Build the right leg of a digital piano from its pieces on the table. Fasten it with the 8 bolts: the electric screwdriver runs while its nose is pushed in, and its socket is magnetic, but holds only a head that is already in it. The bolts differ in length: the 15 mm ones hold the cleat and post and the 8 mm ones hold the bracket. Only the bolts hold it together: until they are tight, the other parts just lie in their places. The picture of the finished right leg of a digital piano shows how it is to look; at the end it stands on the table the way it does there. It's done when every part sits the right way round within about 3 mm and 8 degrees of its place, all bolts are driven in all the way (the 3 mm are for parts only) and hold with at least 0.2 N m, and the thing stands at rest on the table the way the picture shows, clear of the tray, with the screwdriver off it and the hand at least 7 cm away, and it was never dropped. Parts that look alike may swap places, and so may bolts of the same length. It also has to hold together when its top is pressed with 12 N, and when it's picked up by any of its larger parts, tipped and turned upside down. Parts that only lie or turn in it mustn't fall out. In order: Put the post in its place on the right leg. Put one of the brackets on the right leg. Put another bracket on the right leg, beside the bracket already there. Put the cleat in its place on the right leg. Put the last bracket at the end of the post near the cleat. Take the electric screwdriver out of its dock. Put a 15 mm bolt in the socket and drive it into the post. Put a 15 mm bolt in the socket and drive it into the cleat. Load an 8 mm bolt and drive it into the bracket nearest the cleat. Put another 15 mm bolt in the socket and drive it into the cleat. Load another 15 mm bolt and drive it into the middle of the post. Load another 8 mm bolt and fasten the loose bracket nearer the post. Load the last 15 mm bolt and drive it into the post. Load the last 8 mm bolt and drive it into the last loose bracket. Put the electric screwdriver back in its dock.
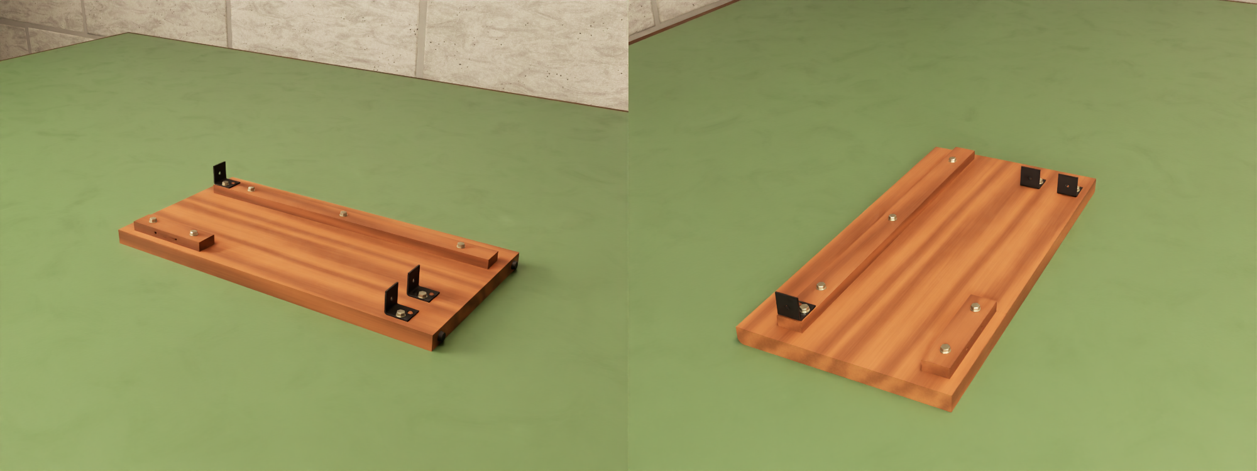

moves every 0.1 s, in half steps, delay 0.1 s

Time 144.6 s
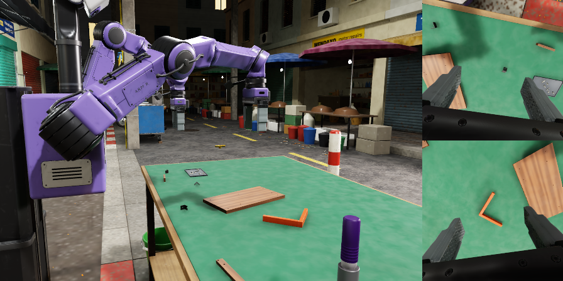C509 R537534511500600500469500595094e478482451 L465543597499600500471500596094e414454540

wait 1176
R500500498500500500460 L502500498498500500460
R498506490500504500460 L508506490490504502460
R496516476500510500461 L520514476478510504460
R491536454500520500500 L541528453456518507484
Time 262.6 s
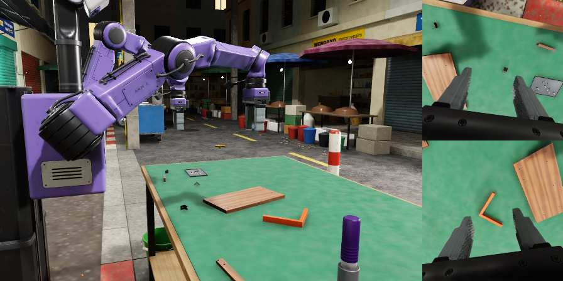C509 R537534510500600500470500596040e478481450 L466544596499600497472503596041e414455542

R487556434500530500500 L561540431436526509500
R483574414500540500500 L579548411416534509500
R481584402500546500500 L586550399404536505500
R476590394500548500500 L590548397396536500500
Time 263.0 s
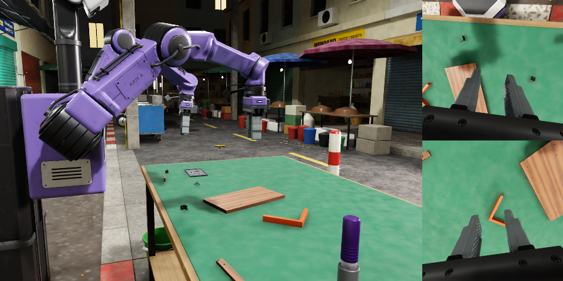C509 R535544499500600500487500599038e474472441 L476550584491592462485536592038e423464563

R474590392500548500500 L588542399394532496500
R472586392500548502500 L585536405398526492500
R474584392498548502500 L577532415404520489500
R474582394498548502500 L561524437424512489500
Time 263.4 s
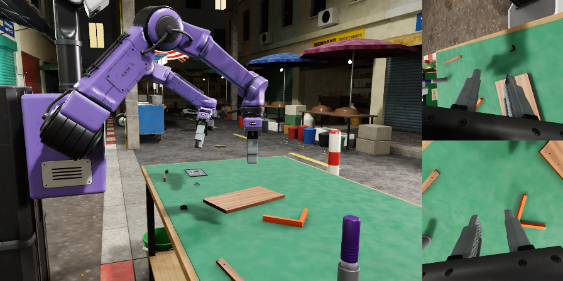C509 R531558481500600501515499599038e471467434 L491557568480557420501582558038e436489581

R476582396498548500500 L543516459446508491500
R476580396500550500500 L526508480470502494500
R476580396500550500500
R476582394500550500500e514504478
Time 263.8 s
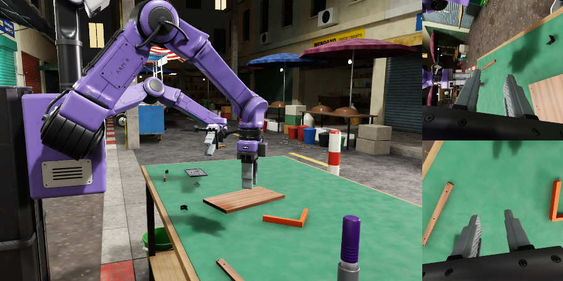C509 R528572464500600500542500591038e471465430 L498560561478532408507595531038e441504584

R476584396498548500500 L502500498498500500500
R476586394498548500500 L500500498
R474586392498548500500
R472584388500548498500
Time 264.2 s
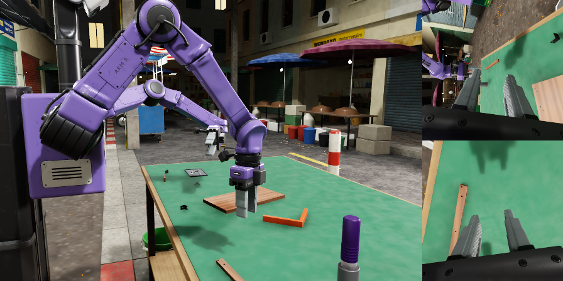C509 R524585449500600500563500577038e473467428 L499560561478531407507595530038e441504585

R470582386500548498500
R472578394500546498500
R475572408498542500500
R483556430498532500500
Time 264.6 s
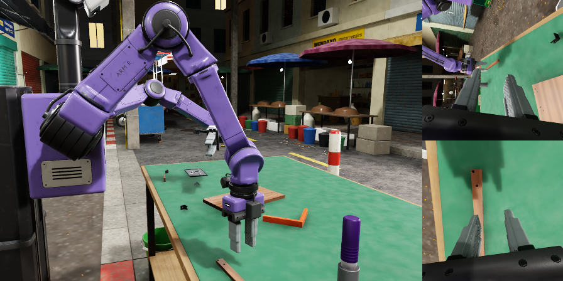C509 R519600428500600500584500554038e480472422 L498560560478531407508595530038e441504585

R489538452498522500500
R496520474
hold
R498502496500502500500
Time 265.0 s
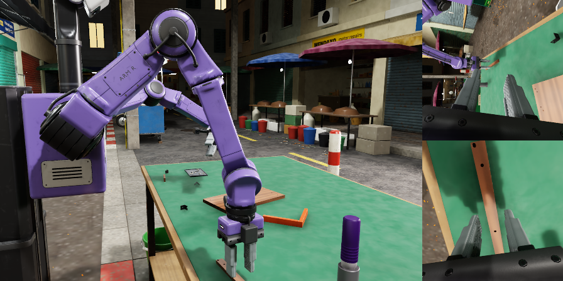C509 R518607421500600499590500543038e483475420 L499560560478531407507595530038e441504585

R500500500
hold
hold
hold
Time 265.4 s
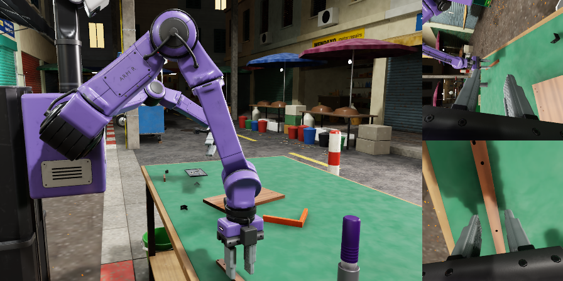C509 R518607420500600499590500543038e483475420 L499560560478531407507595530038e441504585

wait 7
R500502500
R500508500500500498500
R500518500
R500528500
R500530502
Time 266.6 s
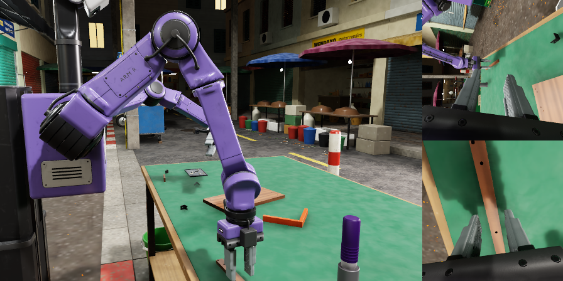C509 R518608420501600499590500543038e484476420 L498560560478531407507595530038e441504585

R500528502
R500520504
hold
hold
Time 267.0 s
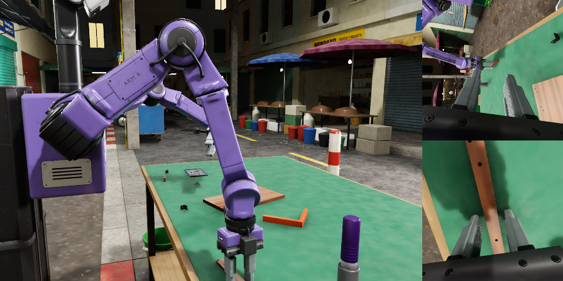C509 R518613421501600499590500543038e487480420 L499560560478531407507595530038e441504585

hold
R500500500500500498462
hold
hold
hold
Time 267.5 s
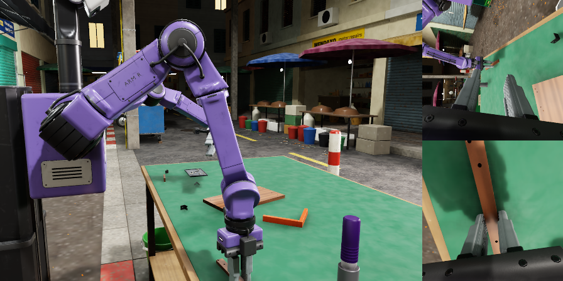C509 R518613421502600499590499543018e487480421 L498560560478531407507595530038e441504585

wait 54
R500498500 L500500498
R500492500 L498502488
R500482500 L496508474e504484490
R500460502 L489514454
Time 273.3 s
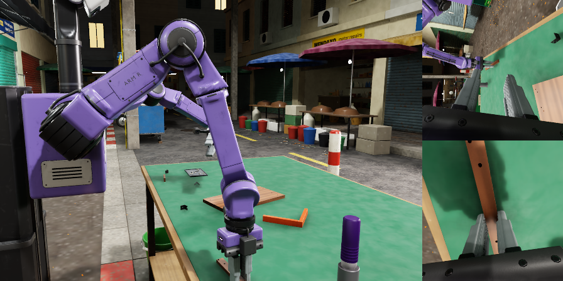C509 R518612421502600499590499543018e486479421 L498561559478530407507595529038e441503584

R500436508 L485520434
R498410520 L481522418498500498500
R496394532e426432505 L477524410e508462472
R491384544502498502500 L479524416
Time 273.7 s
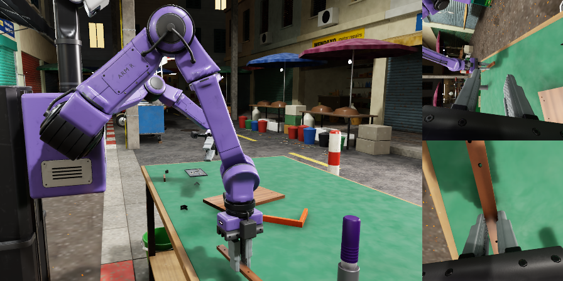C509 R518602423502600499590498543018e481473421 L496564548478530407508595529038e441499582

R489384554504492502500 L483522430
R489398562510478498500 L491518450
R489420574518458494500 L496512468
R489450582528432488500
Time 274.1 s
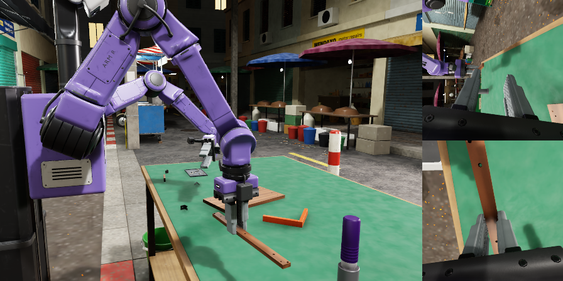C509 R516582433503600504585495552018e465460419 L494567537478530407508596528038e443495577

R489472590536412479500
R487488594540398471500
R487496596541394463500 L500500498
R487496596541394453500
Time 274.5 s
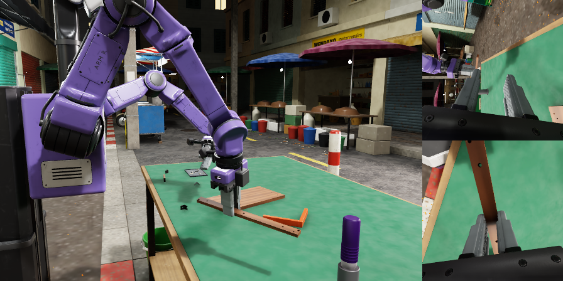C509 R514579449508596527545472585018e465462402 L494568536479530407508595529038e443495577

R487496596539398445500
R489494596539400437500
R489494596537404431500
R489492596535410423500
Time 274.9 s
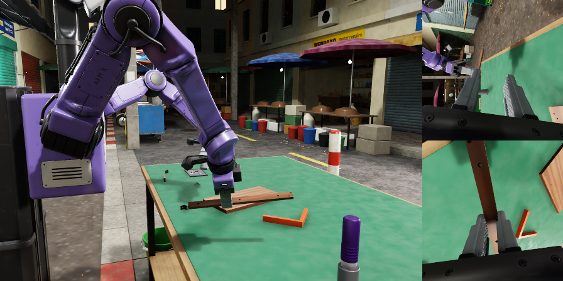C509 R512578465513583554480449584018e471474385 L494568536479530407508595529038e443495577

R489492594533416417500
R487490592533422411500
R487488592531426406500
R489488590530432400500
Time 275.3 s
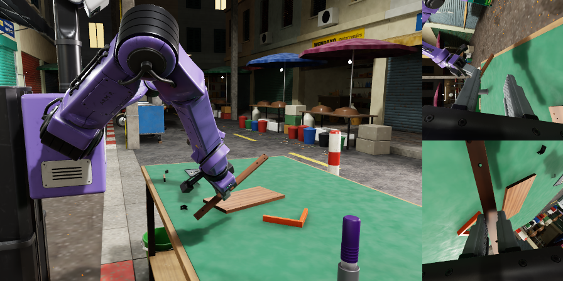C509 R510576481518563575424461552018e479487378 L494568536479530407508595529038e443495577

R489490590528440396500
R487488590528446394500
R485488592526454390500
R485486592526462386500
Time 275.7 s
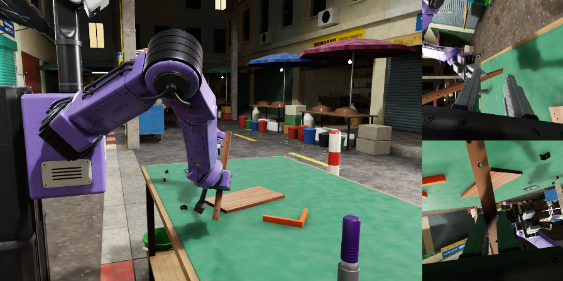C509 R509574494521541589403502522018e486492385 L494568536479530407508595529038e443495577

R483488590526470384500
R483490586526480382500e553582577
R479490582524488380500
R479490582524496380500
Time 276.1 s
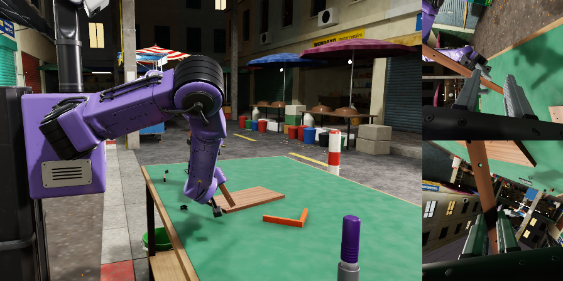C509 R506572509522512597422561511018e495501399 L494568536479530407508595529038e443495577

R479490582524504382500
R483490580524512388500
R487492572522516400500e511602566
R491494556519516422500 Le502498498
